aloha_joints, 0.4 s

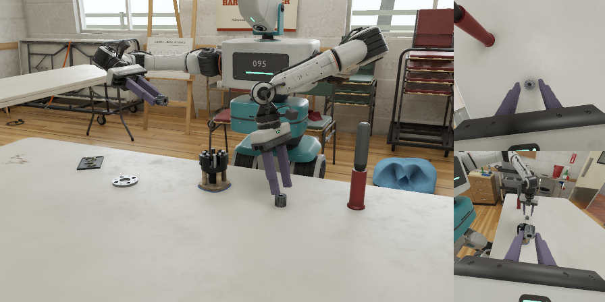R joints 72 82 -62 103 -34 69 -66, 433 -231 254, 14 88 -45, 99 -16 0, 31. L joints 112 27 -123 97 98 -78 141, 487 198 57, 7 25 -97, 97 -23 1, 50. Torso joints 260. Base. Camera 1467 507 515, -85 -41 -33, -43 90 -1
[1.951, 0.472, -2.139, 1.692, 1.705, -1.359, 2.454, 0.39, 1.254, 1.424, -1.077, 1.799, -0.596, 1.206, -1.145, 0.24, 0.260, 0.000, 0.000, 0.000]

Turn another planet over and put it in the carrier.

[1.945, 0.466, -2.150, 1.688, 1.703, -1.346, 2.455, 0.39, 1.397, 1.365, -1.262, 1.783, -0.566, 1.214, -1.210, 0.00, 0.265, 0.000, 0.000, 0.000]
